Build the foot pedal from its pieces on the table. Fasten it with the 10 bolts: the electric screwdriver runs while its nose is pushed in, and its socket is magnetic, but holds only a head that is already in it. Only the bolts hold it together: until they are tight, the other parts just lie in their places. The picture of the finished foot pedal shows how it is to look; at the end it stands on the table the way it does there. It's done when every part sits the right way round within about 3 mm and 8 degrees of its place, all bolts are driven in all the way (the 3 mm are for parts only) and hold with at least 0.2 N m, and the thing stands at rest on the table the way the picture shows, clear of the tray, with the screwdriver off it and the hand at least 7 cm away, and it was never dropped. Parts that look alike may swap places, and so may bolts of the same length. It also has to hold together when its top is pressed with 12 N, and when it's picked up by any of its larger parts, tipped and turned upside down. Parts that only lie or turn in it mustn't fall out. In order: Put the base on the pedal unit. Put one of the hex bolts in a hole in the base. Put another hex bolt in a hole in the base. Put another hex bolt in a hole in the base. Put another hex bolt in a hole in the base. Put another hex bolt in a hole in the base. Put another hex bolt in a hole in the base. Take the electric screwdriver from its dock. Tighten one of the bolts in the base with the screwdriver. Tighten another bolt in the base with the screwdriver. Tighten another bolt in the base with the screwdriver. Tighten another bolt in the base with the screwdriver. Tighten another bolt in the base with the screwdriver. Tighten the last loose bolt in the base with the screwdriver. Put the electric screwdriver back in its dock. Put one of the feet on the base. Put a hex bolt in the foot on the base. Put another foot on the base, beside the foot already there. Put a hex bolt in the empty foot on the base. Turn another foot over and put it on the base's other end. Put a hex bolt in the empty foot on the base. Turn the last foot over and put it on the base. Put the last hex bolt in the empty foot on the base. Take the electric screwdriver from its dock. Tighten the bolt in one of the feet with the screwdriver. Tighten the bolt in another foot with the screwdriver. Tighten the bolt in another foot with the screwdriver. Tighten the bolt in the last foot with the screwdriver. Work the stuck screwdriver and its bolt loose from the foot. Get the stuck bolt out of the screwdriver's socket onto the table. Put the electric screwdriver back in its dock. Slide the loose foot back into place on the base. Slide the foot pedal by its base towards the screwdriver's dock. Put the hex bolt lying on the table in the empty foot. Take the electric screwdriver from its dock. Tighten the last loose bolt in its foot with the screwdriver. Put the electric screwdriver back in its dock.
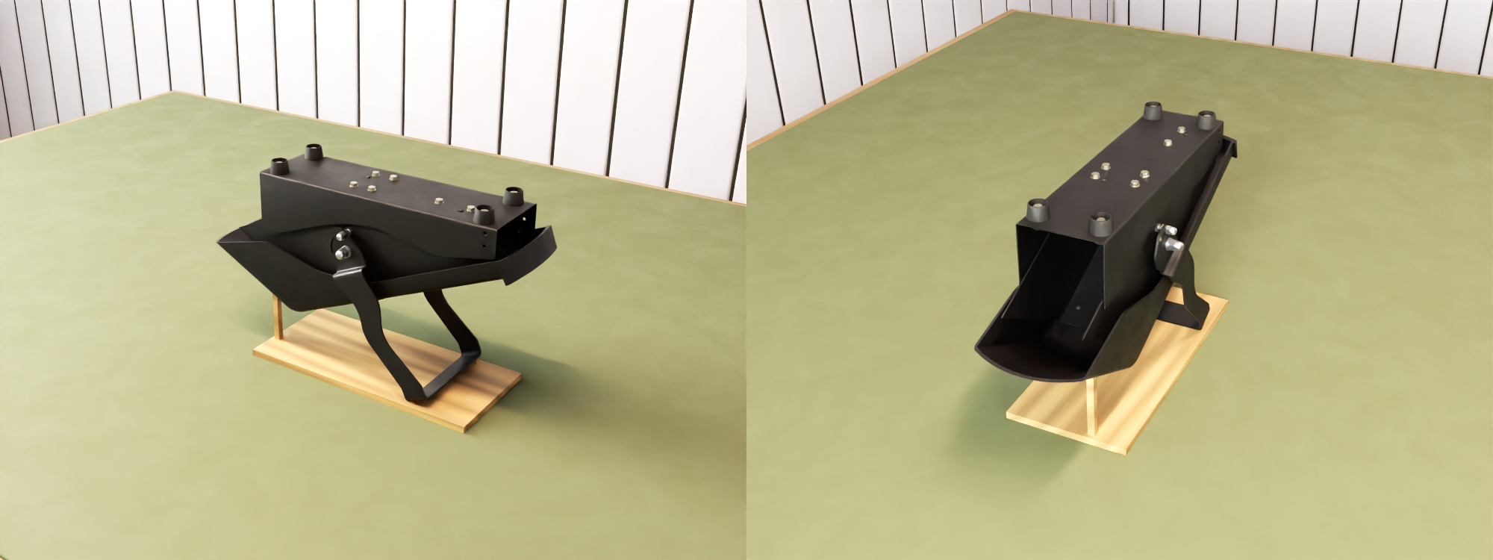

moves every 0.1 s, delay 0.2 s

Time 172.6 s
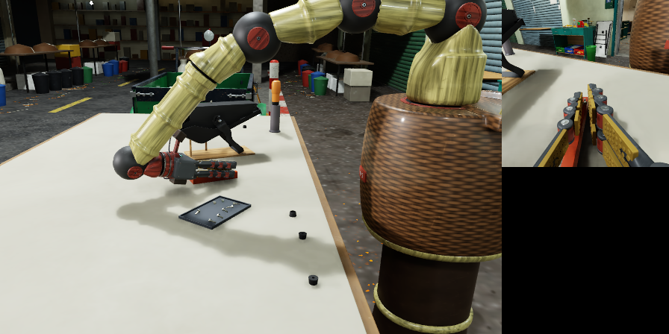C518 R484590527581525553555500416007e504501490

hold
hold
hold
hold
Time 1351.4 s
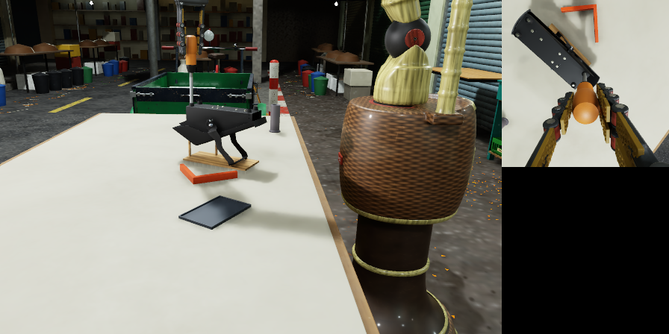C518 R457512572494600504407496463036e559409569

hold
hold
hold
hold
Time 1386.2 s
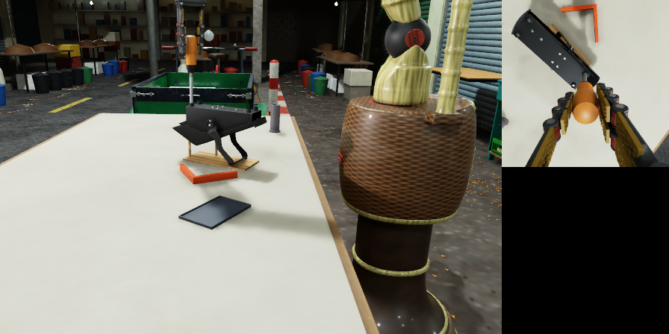C518 R457512572494600504407496463036e559409569

hold
hold
hold
hold
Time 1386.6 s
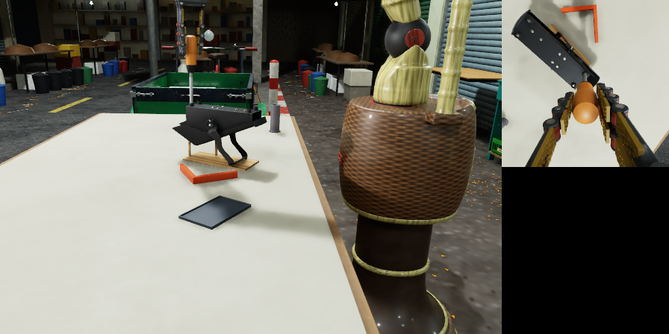C518 R457512572494600504407496463036e559409569

hold
hold
hold
hold
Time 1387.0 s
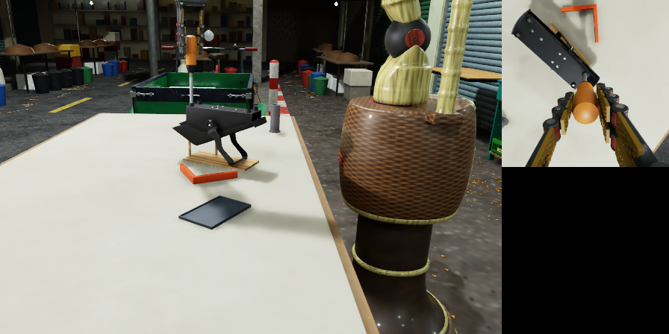C518 R457512572494600504407496463036e559409569

hold
hold
hold
hold
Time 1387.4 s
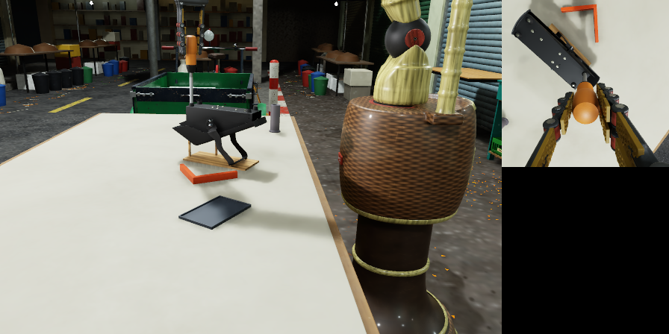C518 R457512572494600504407496463036e559409569

hold
hold
hold
hold
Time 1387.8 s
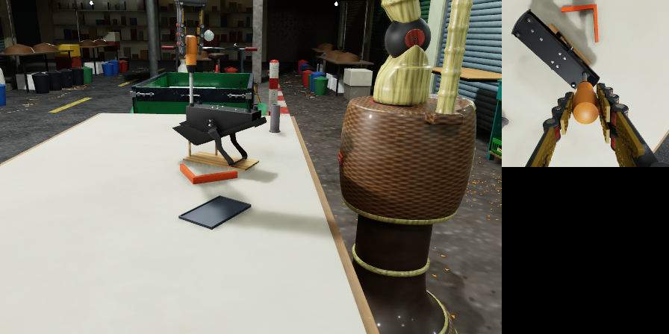C518 R457512572494600504407496463036e559409569

hold
hold
hold
hold
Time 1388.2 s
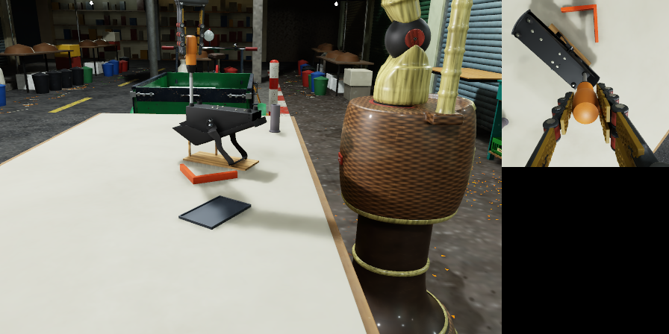C518 R457512572494600504407496463036e559409569

hold
hold
hold
hold
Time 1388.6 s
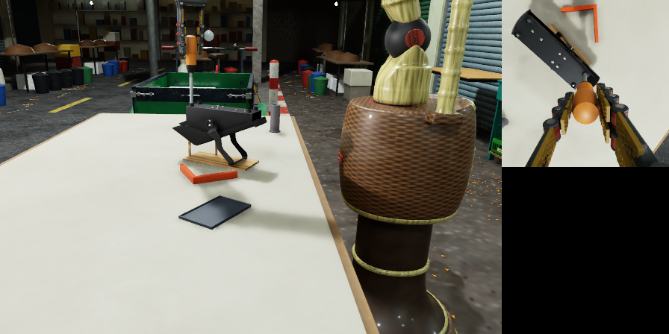C518 R457512572494600504407496463036e559409569

hold
hold
hold
hold
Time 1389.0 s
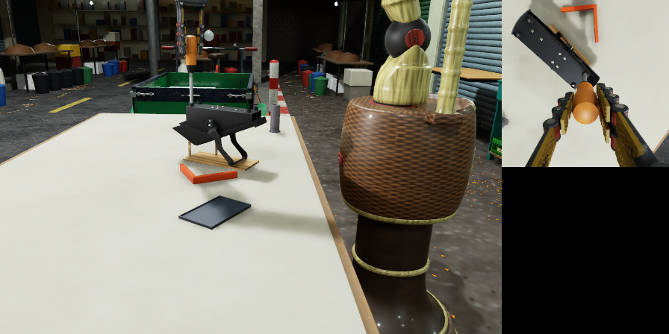C518 R457512572494600504407496463036e559409569

hold
hold
hold
hold
